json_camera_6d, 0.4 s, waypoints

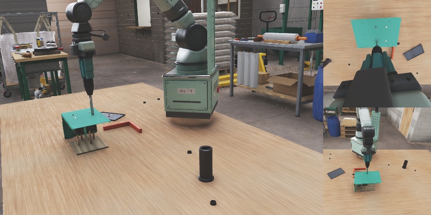R -278 -123 1148, 7 96 28, -59 -19 78, 34. Camera 479, -5 -96 -29
{"arm": {"position": [-0.278, -0.123, 1.148], "rotation": [-0.802, 0.222, -0.554, -0.593, -0.188, 0.783], "gripper": 0.034}}

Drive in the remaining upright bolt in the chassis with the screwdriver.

{"arm": {"position": [-0.279, -0.121, 1.149], "rotation": [-0.804, 0.220, -0.553, -0.591, -0.190, 0.784], "gripper": 0.000}}
